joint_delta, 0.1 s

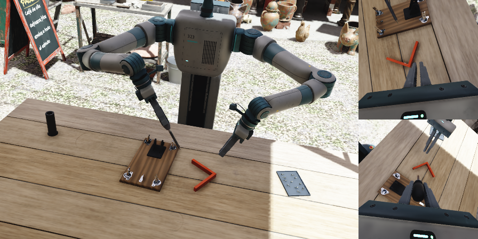R joints 81 35 -69 95 -80 81 -55, 640 -70 232, -1 50 -86, 91 36 20, 33. L joints 83 50 -92 104 98 -63 132, 604 185 98, 4 -42 -91, -99 12 -10, 11. Torso joints 653. Base. Camera 1760 149 982, -83 -12 -54, -19 98 8

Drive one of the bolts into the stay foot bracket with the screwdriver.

R571435451377467600460490 L525534475486456442410500 T497 B500500500
